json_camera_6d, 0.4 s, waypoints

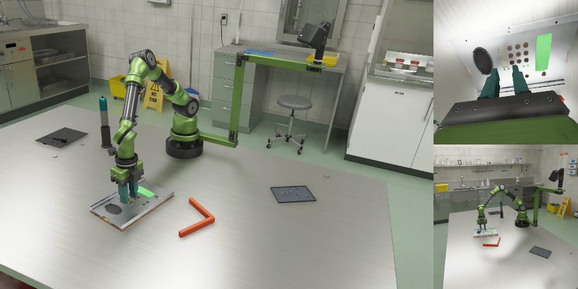R -289 172 1088, -7 89 45, 56 -34 76, 30. Camera 703, 7 -89 -44
{"arm": {"position": [-0.289, 0.172, 1.088], "rotation": [-0.826, -0.302, 0.475, 0.559, -0.339, 0.757], "gripper": 0.030}}

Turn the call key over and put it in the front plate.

{"arm": {"position": [-0.315, 0.130, 1.093], "rotation": [-0.828, -0.366, 0.425, 0.544, -0.341, 0.766], "gripper": 0.044}}
